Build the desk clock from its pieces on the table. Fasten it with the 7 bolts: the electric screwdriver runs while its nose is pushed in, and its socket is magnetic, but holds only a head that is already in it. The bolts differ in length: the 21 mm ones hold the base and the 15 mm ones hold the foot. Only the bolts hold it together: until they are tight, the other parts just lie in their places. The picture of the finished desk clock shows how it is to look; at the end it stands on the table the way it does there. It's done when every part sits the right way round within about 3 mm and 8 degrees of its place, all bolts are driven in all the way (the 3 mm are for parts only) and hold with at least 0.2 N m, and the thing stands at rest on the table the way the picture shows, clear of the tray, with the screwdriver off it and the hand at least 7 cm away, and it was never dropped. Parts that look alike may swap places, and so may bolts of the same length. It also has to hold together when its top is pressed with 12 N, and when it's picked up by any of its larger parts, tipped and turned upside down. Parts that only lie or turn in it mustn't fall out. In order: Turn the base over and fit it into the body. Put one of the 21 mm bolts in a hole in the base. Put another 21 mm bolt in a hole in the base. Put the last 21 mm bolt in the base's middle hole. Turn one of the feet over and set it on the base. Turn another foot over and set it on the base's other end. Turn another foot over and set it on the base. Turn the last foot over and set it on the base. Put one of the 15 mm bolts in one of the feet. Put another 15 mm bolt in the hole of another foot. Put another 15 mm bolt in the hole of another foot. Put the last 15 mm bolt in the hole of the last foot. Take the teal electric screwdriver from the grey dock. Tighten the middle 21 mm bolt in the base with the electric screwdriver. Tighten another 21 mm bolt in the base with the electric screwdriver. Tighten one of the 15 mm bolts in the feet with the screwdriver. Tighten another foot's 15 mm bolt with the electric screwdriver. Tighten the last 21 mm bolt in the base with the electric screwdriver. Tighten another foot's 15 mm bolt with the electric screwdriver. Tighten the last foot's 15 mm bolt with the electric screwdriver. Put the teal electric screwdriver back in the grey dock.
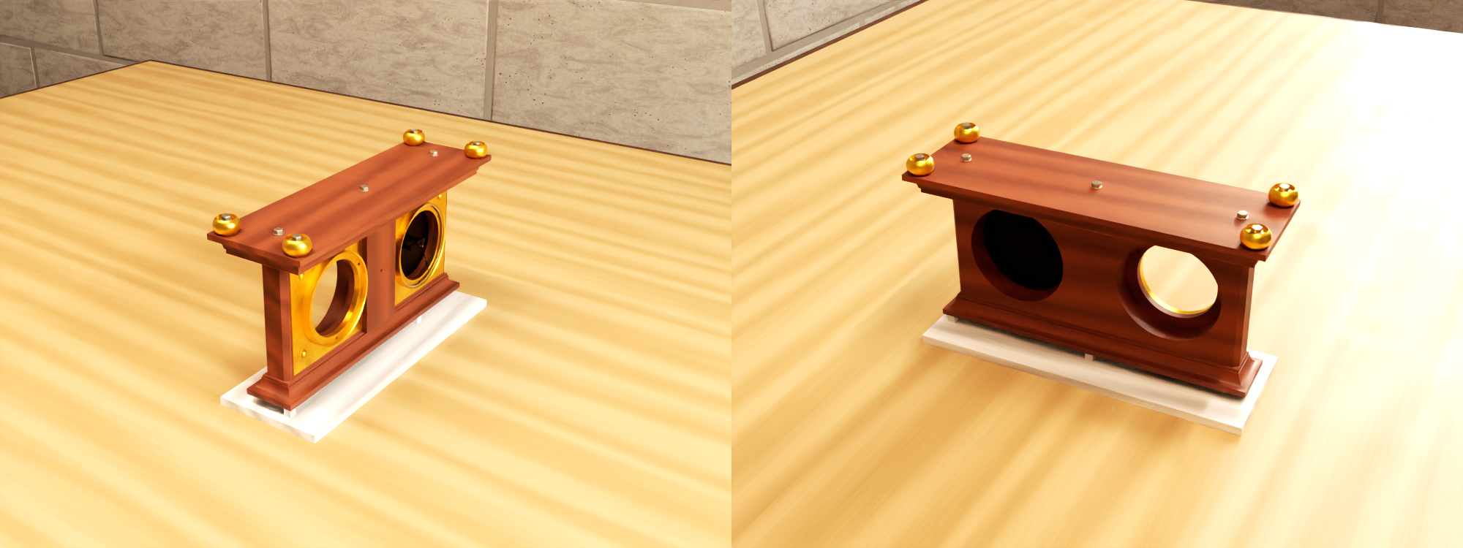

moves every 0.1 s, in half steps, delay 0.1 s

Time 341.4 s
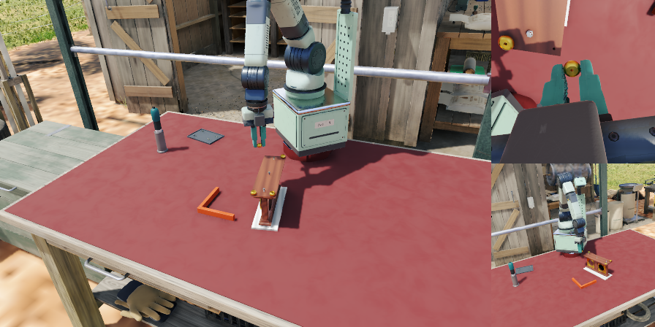C530 R505649536500600501401500485017e517517571

R521524491
R511514495500498500500
R502506500
hold
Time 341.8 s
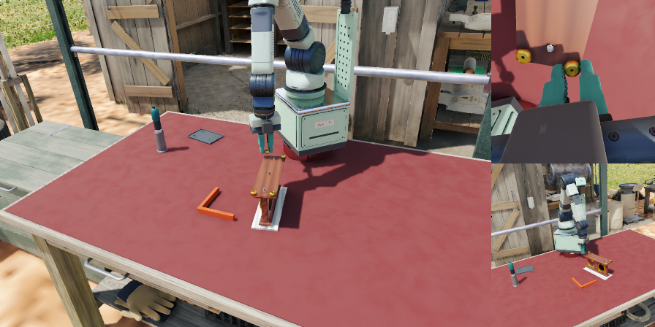C530 R509654534500600501401501483017e518520565

hold
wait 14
R500502500
R499506502
R499508504
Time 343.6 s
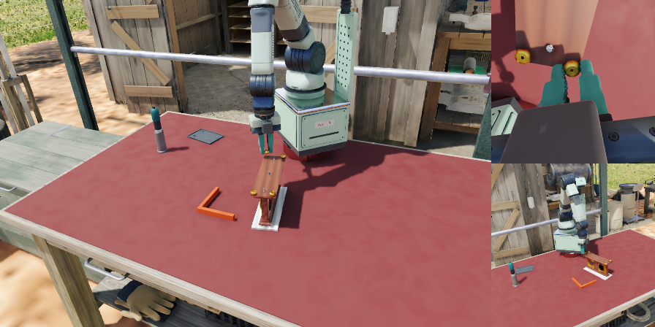C530 R509654534501600501401501483017e518520565

R499508506
R499508506
R499510506
R499510502
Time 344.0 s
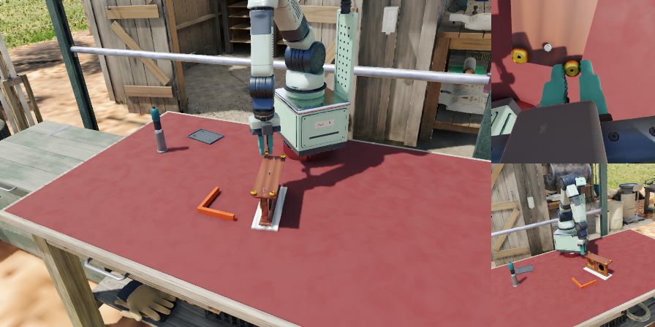C530 R509656535501600501401501483017e517521564

R498508500
R500506500
R500506500
R500506500
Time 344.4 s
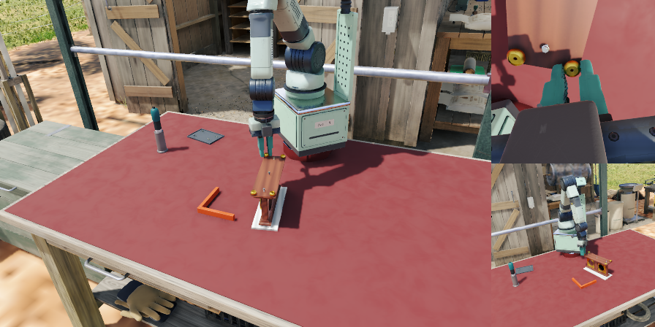C530 R509658536501600501401501483017e517522562

R500504500
R500500500
hold
hold
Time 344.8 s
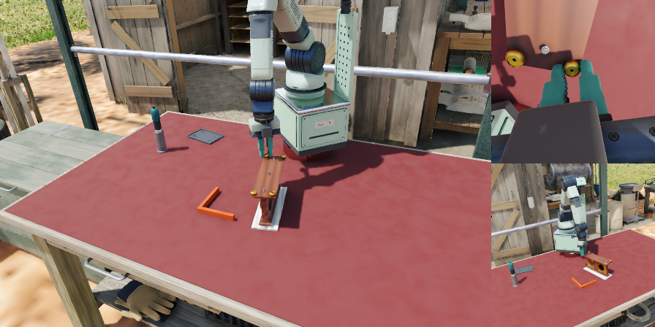C530 R509658536500600501401501483017e517523562

hold
hold
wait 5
R500500500500500500509
hold
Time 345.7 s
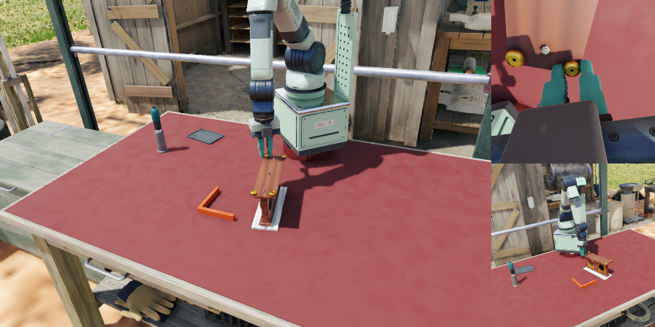C530 R509658536501600501401501483017e517523562

hold
hold
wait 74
R500498500
R502496500
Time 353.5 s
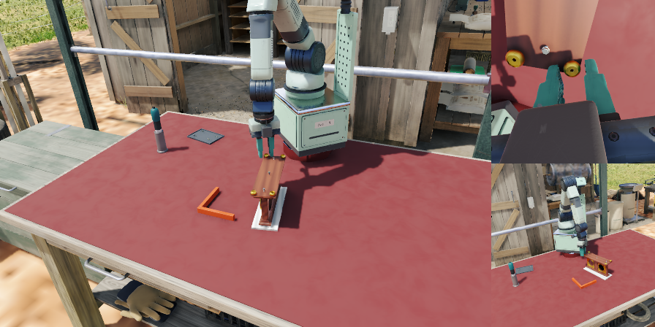C530 R509658536501600501401501483026e517523562

R500490500
R498482500
R493474504500498500500
R483464506
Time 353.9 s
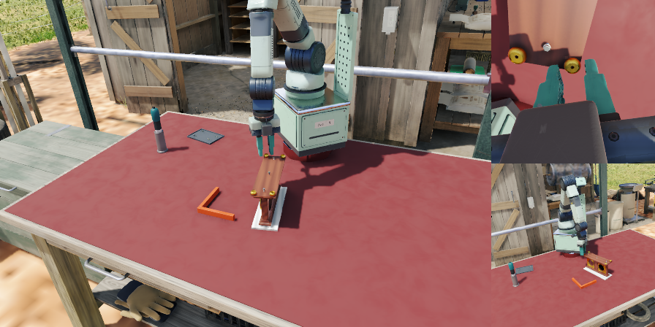C530 R509656536501600501401501483026e517521564

R470460511500496500500
R451464518500492500500
R435472528502490500504
R422482537502488500500
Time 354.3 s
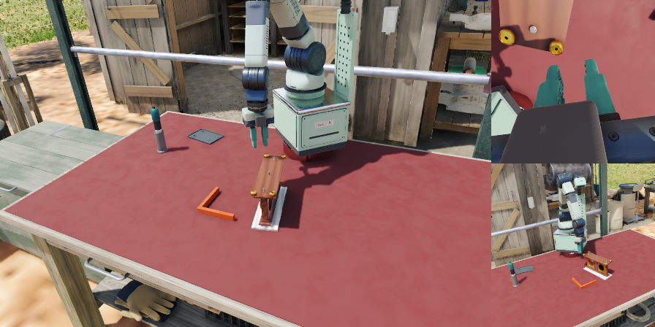C530 R502648538500600500402500480026e516517573

R416490544500486500500
R414496553500486502500
R418500560502486501500
R422502563502486501500
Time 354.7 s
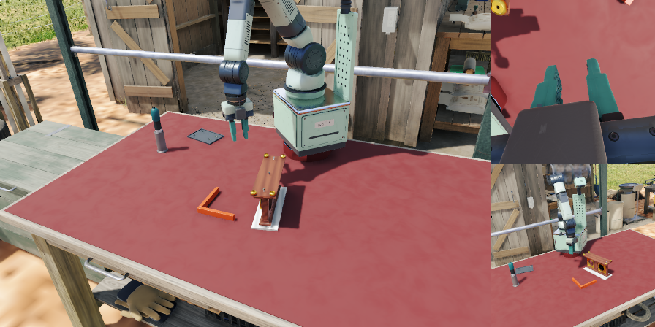C530 R485646547500600501405501470030e508517583

R420502572502486501500
R426502577500486502500
R429502582500486500500
R433500590502486500500
